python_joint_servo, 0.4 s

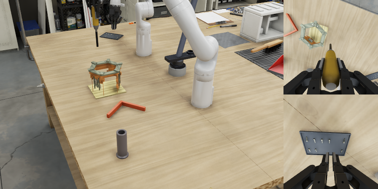R joints -100 37 -15 106 -3 48 -45, 117 -709 77, 18 19 -96, -71 71 1, 8. L joints 50 38 2 40 -2 101 -66, 427 -107 372, 0 -1 -100, 29 -96 1, 30. Camera 864 1395 827, -36 -78 -51, -91 42 0
right.servo_j([-1.744, 0.653, -0.253, 1.856, -0.056, 0.843, -0.791])
right.gripper.move(0.008)
left.servo_j([0.881, 0.665, 0.036, 0.700, -0.028, 1.768, -1.155])
left.gripper.move(0.030)

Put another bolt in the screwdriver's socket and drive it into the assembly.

right.servo_j([-1.729, 0.699, -0.239, 1.869, -0.057, 0.768, -0.794])
right.gripper.move(0.009)
left.servo_j([0.881, 0.667, 0.036, 0.695, -0.029, 1.773, -1.155])
left.gripper.move(0.000)
